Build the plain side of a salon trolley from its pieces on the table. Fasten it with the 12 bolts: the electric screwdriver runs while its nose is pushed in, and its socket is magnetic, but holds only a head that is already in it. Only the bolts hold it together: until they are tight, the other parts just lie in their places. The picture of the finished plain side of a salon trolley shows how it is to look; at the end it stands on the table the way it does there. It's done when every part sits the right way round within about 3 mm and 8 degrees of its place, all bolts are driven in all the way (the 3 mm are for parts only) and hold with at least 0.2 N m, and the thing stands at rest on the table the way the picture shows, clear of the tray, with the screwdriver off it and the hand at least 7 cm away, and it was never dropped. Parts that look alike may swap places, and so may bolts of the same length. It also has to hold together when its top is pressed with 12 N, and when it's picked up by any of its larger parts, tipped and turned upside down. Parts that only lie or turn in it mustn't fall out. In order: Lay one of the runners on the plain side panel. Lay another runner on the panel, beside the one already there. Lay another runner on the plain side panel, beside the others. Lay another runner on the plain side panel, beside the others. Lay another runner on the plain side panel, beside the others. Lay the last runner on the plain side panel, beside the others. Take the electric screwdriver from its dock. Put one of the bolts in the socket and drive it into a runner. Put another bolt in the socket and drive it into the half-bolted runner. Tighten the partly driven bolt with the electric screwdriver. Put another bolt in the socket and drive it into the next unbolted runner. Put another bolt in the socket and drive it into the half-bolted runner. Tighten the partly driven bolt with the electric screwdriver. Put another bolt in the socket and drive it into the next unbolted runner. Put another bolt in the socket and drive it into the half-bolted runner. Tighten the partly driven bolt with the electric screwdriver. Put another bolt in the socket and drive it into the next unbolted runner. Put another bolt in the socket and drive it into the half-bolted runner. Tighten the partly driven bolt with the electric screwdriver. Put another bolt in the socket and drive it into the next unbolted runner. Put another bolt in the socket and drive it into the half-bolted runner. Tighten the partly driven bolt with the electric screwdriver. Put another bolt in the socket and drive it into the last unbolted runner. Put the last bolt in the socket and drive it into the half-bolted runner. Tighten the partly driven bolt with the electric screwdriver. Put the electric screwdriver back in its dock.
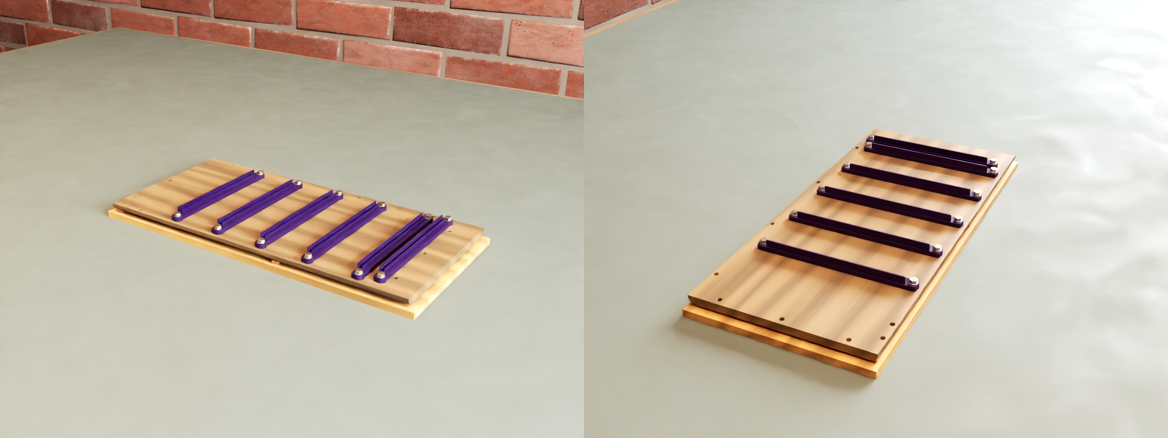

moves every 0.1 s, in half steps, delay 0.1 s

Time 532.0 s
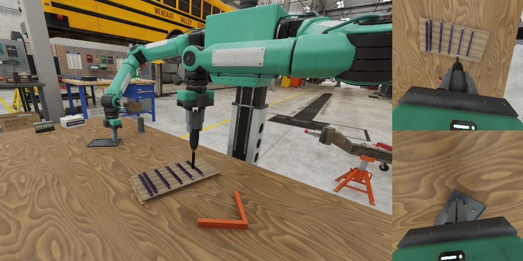C520 R391600475500600500573500432002e410485544 L499550387500600500583501555030e578492337

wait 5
R503498501
R503484501 L492490506
R503464501 L480480514
R517446490501504493500 L464466526
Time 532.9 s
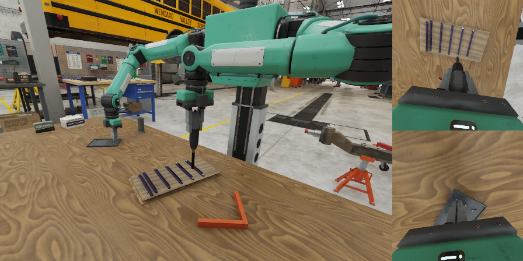C520 R391598475500600500573500432002e410483546 L498549387500600500583500555030e575491337

R537438471503508483500 L448454534
R556454451506512475500 L439450538
R572478437507516468500 L438450537
R581492433510518464500e482518431 L439450536
